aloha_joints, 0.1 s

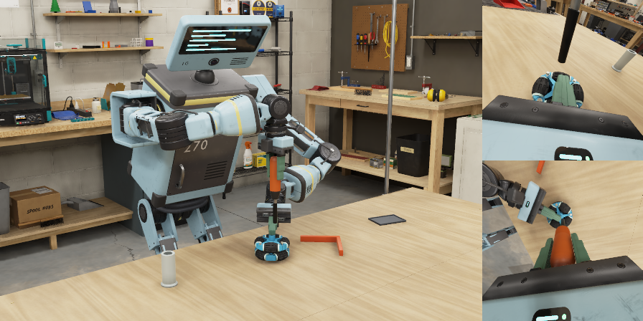R joints 113 13 -79 87 -90 101 -18, 493 -13 270, -1 0 -100, 100 3 -1, 34. L joints 71 36 -93 113 -29 -39 -95, 472 -7 84, 70 -66 -29, -69 -73 0, 0. Torso joints 439. Base. Camera 1824 -1125 707, -78 58 -22, 60 80 -1
[1.234, 0.621, -1.620, 1.973, -0.508, -0.675, -1.651, 0.00, 1.976, 0.220, -1.383, 1.515, -1.567, 1.755, -0.307, 0.31, 0.439, 0.000, 0.000, 0.000]

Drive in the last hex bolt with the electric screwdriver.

[1.238, 0.615, -1.631, 1.959, -0.488, -0.674, -1.656, 0.00, 1.957, 0.193, -1.406, 1.402, -1.608, 1.722, -0.398, 0.00, 0.438, 0.000, 0.000, 0.000]
